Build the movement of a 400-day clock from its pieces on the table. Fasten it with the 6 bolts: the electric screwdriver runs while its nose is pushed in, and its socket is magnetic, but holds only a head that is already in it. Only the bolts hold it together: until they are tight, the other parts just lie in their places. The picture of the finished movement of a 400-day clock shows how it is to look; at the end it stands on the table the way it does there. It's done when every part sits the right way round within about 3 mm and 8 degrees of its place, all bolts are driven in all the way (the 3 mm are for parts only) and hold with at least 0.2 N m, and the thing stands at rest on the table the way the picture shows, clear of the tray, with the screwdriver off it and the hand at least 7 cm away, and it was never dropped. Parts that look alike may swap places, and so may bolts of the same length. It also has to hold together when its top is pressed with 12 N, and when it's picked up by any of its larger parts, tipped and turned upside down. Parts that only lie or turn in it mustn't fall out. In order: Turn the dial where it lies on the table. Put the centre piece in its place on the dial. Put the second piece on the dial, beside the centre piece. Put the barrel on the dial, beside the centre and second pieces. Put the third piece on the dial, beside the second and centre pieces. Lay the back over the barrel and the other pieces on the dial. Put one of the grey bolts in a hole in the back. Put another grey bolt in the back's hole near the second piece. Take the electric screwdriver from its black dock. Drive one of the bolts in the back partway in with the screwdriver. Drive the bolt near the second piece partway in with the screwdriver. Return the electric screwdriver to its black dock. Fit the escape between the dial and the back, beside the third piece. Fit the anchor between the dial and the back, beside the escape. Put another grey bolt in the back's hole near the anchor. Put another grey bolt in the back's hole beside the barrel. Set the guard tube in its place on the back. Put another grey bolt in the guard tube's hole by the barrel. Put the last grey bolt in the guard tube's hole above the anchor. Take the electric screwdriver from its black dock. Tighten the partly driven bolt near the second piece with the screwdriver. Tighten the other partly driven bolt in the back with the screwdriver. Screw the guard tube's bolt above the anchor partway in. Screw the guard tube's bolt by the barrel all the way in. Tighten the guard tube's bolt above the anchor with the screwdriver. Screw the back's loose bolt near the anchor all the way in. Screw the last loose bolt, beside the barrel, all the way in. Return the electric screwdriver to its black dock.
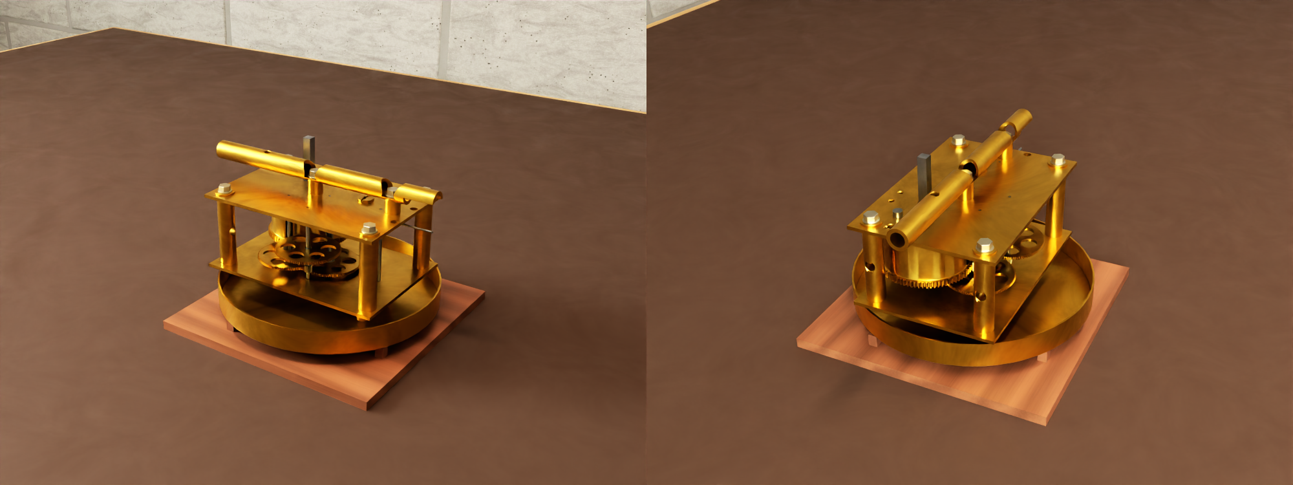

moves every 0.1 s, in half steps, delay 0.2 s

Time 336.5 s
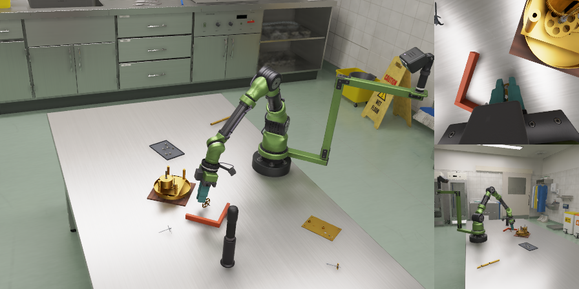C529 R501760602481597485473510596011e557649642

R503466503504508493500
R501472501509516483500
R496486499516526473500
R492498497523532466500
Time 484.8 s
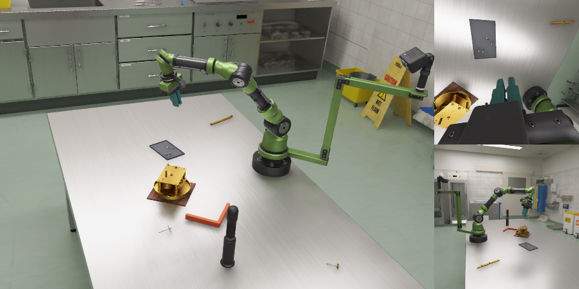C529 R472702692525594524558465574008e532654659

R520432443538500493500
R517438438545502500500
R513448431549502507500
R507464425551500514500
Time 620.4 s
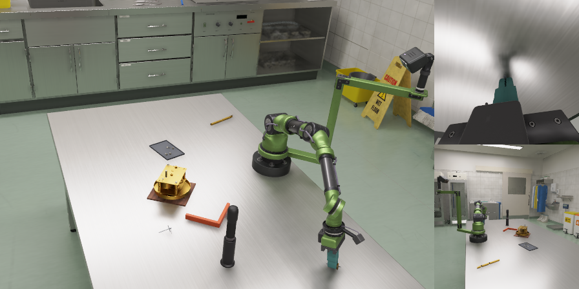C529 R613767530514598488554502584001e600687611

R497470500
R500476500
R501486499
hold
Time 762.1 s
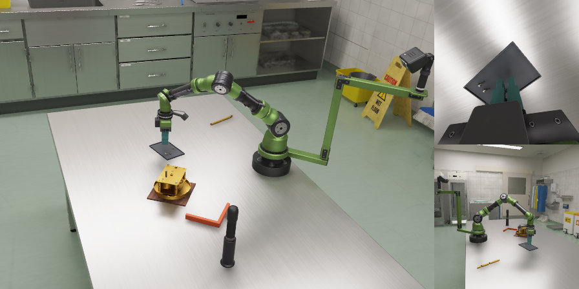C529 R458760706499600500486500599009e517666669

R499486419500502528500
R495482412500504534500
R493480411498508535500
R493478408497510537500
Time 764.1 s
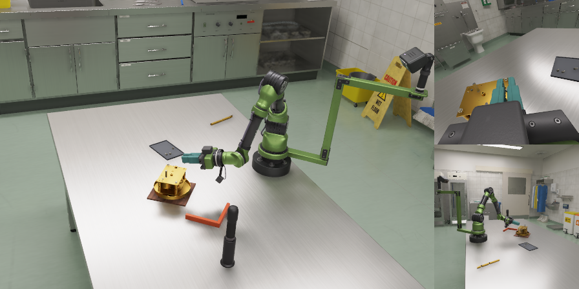C529 R482735635406522528529501596009e562652636

hold
R499500501500500500500
hold
hold
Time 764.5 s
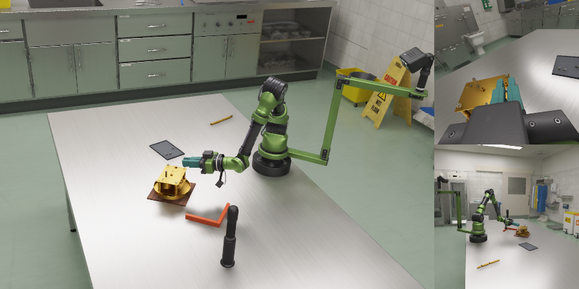C529 R482738634406520528529501596009e562655632

R500500500
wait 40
R500502500
R500504500
R500506500
R499508501
R499506501
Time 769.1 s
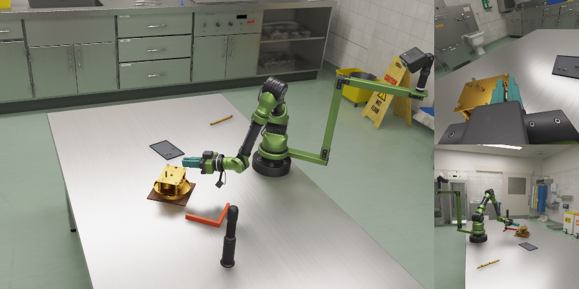C529 R482739634406520528529501596009e562655632

hold
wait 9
R501502501
hold
R500500500
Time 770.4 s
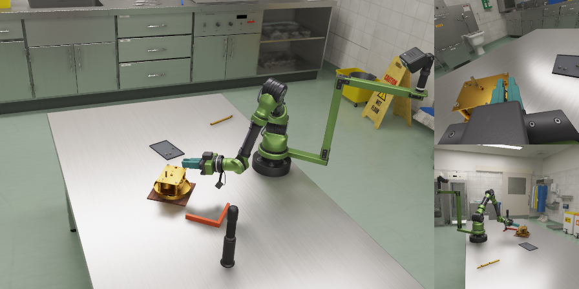C529 R482740635406520528529501596009e561656631

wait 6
R500498500
hold
hold
hold
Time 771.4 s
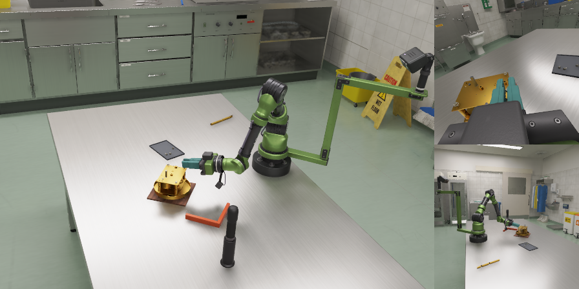C529 R482740635406520528529501596009e561656631

hold
hold
Re509504494
hold
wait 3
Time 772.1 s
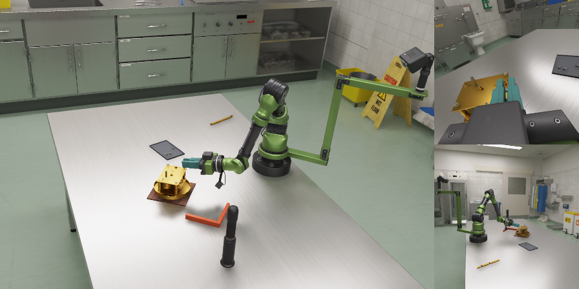C529 R482740635406520528529501596009e562656630

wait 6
R499500499
hold
R499500499
hold
hold
hold
hold
Re511504492
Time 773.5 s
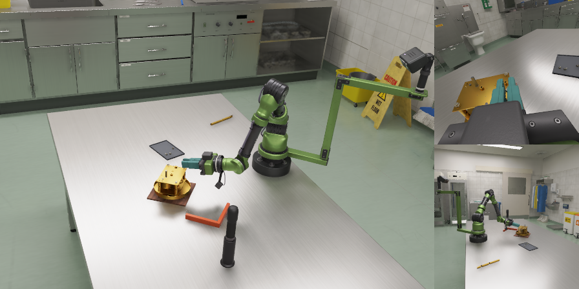C529 R482740634406520528529501596009e562656630

hold
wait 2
R500502500
hold
R500502500
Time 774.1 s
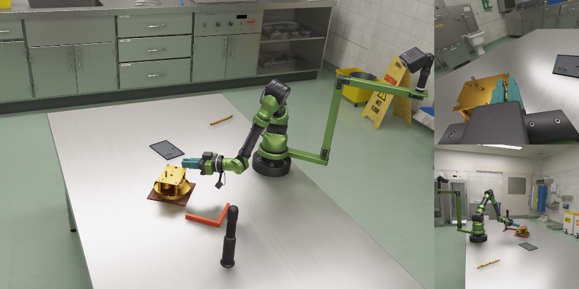C529 R482740634406520528529501596009e564657629

R500502500
hold
R500502500
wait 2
R500504500
hold
R500502500501500499500
hold
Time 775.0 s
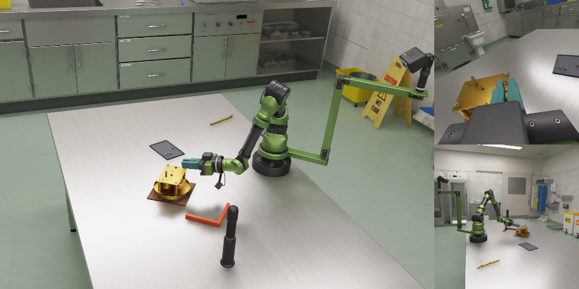C529 R482740634406520528529501596009e564657629

hold
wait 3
Re533512479
hold
R501500499500500500500
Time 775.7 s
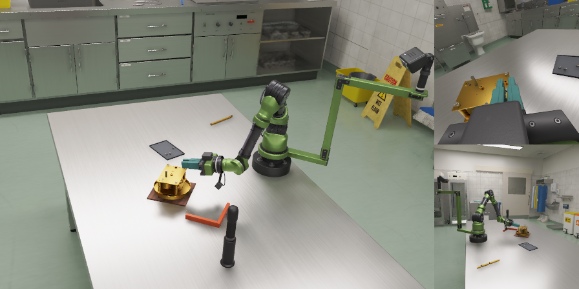C529 R482740634406520528529500596009e564657629

R500502500
R500504500
R500504500
R500504500
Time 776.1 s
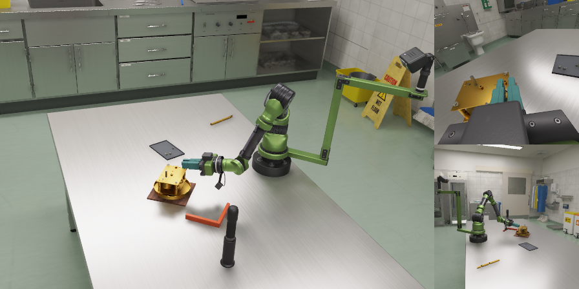C529 R482741634406520528529500596009e568659626

R499504499
R499504499
R500504500
R500504500
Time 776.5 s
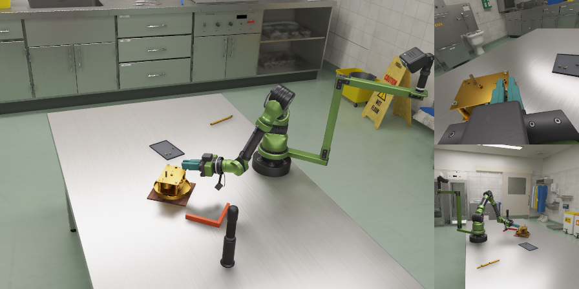C529 R482742634406520528529500596009e568660625

R500506500
hold
hold
hold
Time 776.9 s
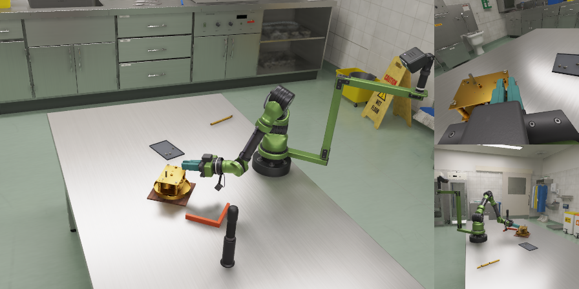C529 R482742634406520528529500596009e568660625

R500504500
hold
Re524512485
hold
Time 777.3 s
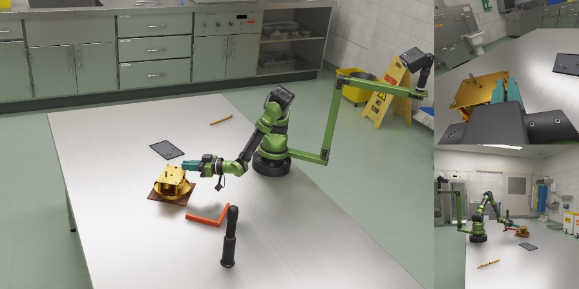C529 R482742634406520528529500596008e568660625

R500504500499500499507
hold
hold
hold
